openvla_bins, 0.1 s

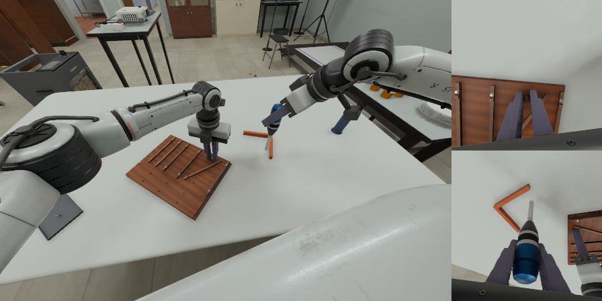R 148 -101 490, -34 21 91, -78 49 -40, 37. L -53 25 587, -1 64 77, 96 22 -17, 14. Base. Head -20 50. Camera 497, 0 -64 -77

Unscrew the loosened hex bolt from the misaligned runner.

128 128 128 128 128 128 55 128 128 128 128 128 128 0 128 128 128 128 128
